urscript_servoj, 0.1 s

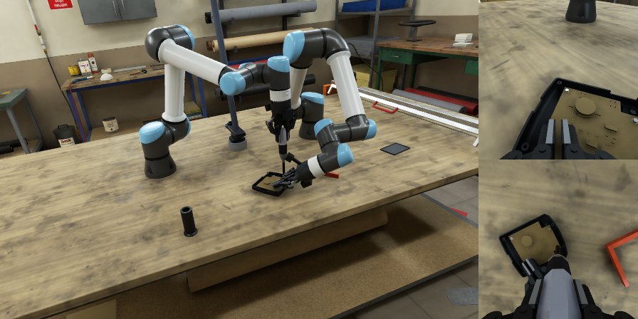R joints 39 15 94 110 89 30, 431 52 209, 0 2 -100, -15 99 2, 32. L joints 11 36 103 104 37 49, 490 0 37, -50 -71 -50, -82 57 1, 6. Camera 1444 -449 684, -85 27 -45, 34 94 -9
servoj([0.6744, 0.2617, 1.6353, 1.9117, 1.5562, 0.5194]) # right
rq_move(161) # right
servoj([0.1992, 0.6234, 1.7988, 1.8157, 0.6507, 0.8542]) # left
rq_move(237) # left

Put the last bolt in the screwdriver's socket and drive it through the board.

servoj([0.6737, 0.2618, 1.6385, 1.9149, 1.5555, 0.5186]) # right
rq_move(191) # right
servoj([0.1990, 0.6238, 1.7983, 1.8139, 0.6500, 0.8525]) # left
rq_move(231) # left
